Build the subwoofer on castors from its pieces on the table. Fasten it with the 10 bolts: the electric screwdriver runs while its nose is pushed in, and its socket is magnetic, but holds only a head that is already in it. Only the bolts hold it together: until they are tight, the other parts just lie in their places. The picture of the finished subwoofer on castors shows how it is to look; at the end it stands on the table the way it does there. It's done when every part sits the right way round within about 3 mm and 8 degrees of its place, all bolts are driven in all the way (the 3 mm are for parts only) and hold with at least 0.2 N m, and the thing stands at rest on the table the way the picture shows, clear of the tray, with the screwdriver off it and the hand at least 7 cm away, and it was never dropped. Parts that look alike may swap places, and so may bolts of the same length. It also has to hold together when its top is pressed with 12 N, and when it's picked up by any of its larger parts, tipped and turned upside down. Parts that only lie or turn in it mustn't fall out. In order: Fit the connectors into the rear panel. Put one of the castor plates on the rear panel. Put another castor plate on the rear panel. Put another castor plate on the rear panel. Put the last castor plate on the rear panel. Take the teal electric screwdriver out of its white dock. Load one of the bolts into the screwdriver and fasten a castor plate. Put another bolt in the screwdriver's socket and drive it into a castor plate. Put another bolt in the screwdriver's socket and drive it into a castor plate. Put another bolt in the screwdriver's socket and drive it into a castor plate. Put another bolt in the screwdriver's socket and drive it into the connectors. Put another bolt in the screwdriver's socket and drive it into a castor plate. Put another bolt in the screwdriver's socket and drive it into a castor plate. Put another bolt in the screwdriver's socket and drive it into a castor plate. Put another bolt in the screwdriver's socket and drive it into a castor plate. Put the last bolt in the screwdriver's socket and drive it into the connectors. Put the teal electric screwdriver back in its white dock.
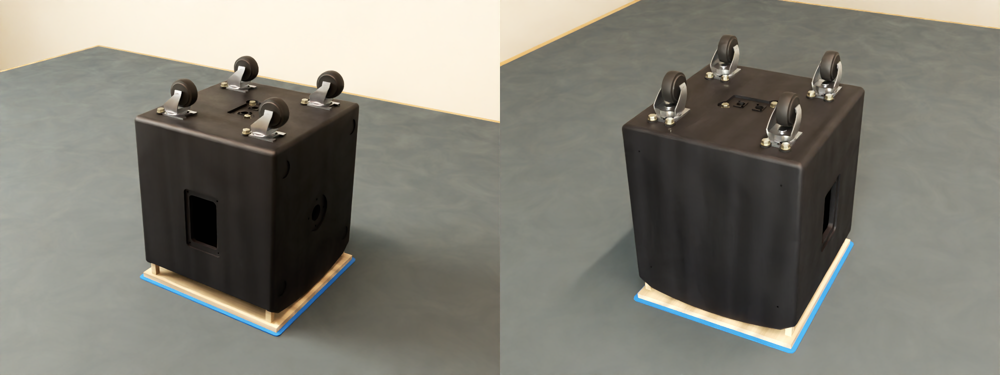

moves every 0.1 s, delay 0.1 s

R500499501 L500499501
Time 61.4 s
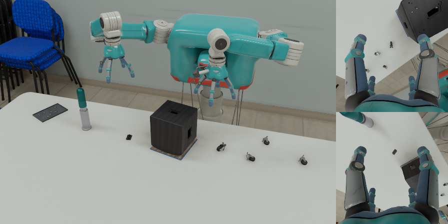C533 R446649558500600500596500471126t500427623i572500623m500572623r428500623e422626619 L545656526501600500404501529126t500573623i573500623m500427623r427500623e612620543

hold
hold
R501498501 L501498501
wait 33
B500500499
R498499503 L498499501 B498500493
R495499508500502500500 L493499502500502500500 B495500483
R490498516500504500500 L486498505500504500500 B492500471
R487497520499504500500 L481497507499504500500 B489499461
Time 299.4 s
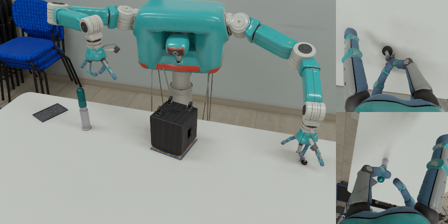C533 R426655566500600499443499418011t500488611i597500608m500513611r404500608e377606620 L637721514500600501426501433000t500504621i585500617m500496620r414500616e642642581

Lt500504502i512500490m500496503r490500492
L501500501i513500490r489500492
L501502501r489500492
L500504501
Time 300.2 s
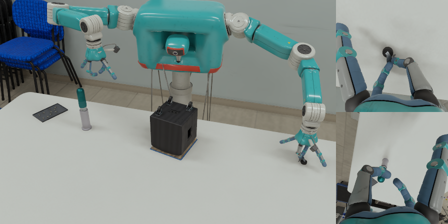C533 R426655566500600499443499418011t500488611i597500608m500513611r404500608e377606620 L637722514500600501426501433001t500508623i596500609m500493622r404500609e642642581

hold
hold
hold
Lm500497502
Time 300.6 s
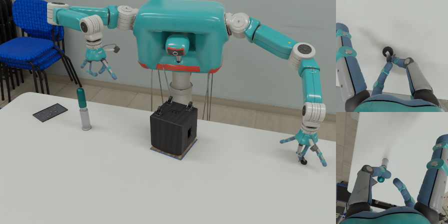C533 R426655566500600499443499418011t500488611i597500608m500513611r404500608e377606620 L637722514500600501426501433002t500508623i596500609m500493623r404500609e642642581

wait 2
L500499501
L499499502
L498500504m500496501
L497500504
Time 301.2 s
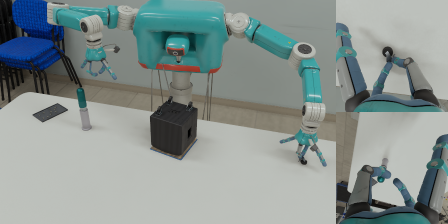C533 R426655566500600499443499418011t500488611i597500608m500513611r404500608e377606620 L636722514500600501426500433003t500508623i596500609m500493623r404500609e642642581

L497500504
L497500504m500496502
L497500504
L498501504
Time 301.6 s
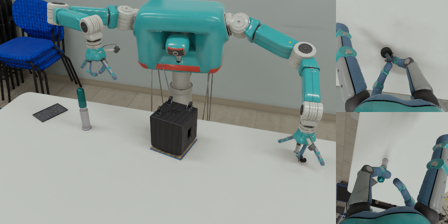C533 R426655566500600499443499418011t500488611i597500608m500513611r404500608e377606620 L635722515500600501426501433004t500508623i596500609m500492623r404500609e643642582

L498501504
L499502503
L499502503
L499502503
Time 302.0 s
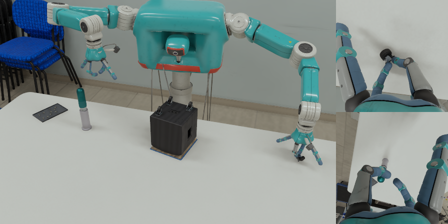C533 R426655566500600499443499418011t500488611i597500608m500513611r404500608e377606620 L634723517500600501426501433004t500508623i596500609m500492623r404500609e644642583

L499503502
L499503502
L498502502m500501500
L498499503m500502499
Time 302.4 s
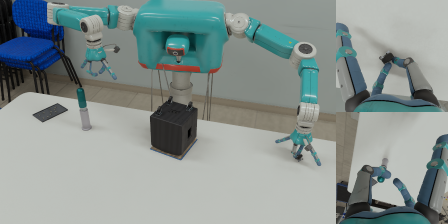C533 R426655566500600499443499418011t500488611i597500608m500513611r404500608e377606620 L633725518500600501426501433006t500508623i596500609m500489624r404500609e644643583

L497498504
L497495505
L497492505
L497486505m500501500
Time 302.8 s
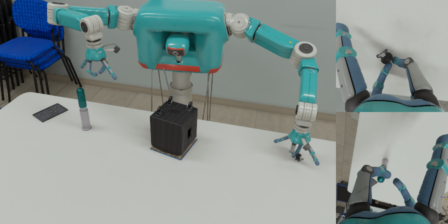C533 R426655566500600499443499418011t500488611i597500608m500513611r404500608e377606620 L632724519500600501426501433004t500509624i596500609m500491623r404500609e645641584

L497481504
L498478502
L499479502
L500486501
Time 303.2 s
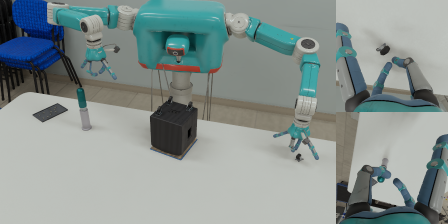C533 R426655566500600499443499418011t500488611i597500608m500513611r404500608e377606620 L631717520500600501426501433004t500509624i596500609m500492624r404500609e647636586

hold
hold
hold
hold
hold
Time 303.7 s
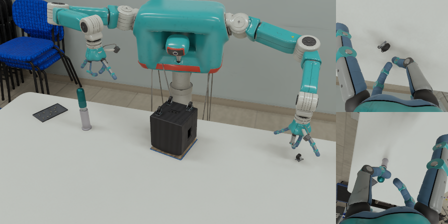C533 R426655566500600499443499418011t500488611i597500608m500513611r404500608e377606620 L631715520500600501426500433004t500509624i596500609m500492623r404500609e648636586

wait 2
Lt500505502i499500501m500495502r501500501
Lt500523506i492500506m500477506r508500506
Lt500545505i484500511m500454505r516500511
Lt500552498i480500512m500445498r520500512
Lt500541494i484500509m500456494r516500509
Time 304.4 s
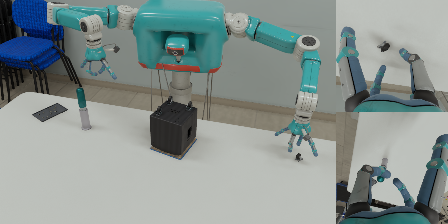C533 R426655566500600499443499418011t500488611i597500608m500513611r404500608e377606620 L631715520500600501426500433084t500550629i582500618m500453630r418500619e648636586

Lt500523494r509500504
hold
hold
hold
